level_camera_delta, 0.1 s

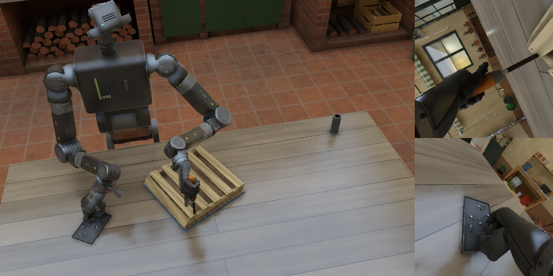R -521 1411 1041, -4 100 -3, -76 -6 -65, 3, tips 17 34 106, 18 60 108, 7 44 74, -10 40 66, -21 39 60. L -61 1219 998, 85 30 -43, 47 -6 88, 0, tips 64 -97 78, 21 -31 77, 6 -28 64, -11 -28 60, -28 -41 71. Base. Camera 1415, -3 68 73, 100 4 0

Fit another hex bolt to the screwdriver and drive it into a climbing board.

R501505498501498500499t500500500i500499500m500500500r500500500l501500499 L499486500501500500500t500501502i500501494m500498495r499498497l500499499
